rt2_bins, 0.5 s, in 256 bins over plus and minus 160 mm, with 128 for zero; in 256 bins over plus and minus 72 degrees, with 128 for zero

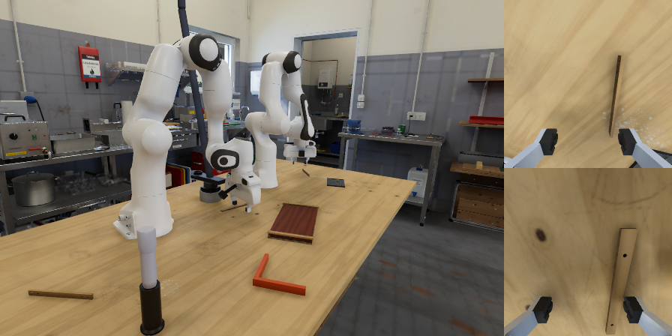R 188 -12 20, -2 1 -100, -97 24 2, 80. L 86 705 73, 0 0 -100, 75 66 0, 68. Camera 904 -931 464, -57 79 -23, 81 59 2

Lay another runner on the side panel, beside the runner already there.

0 126 128 123 127 127 128 0 128 128 128 128 128 128 38
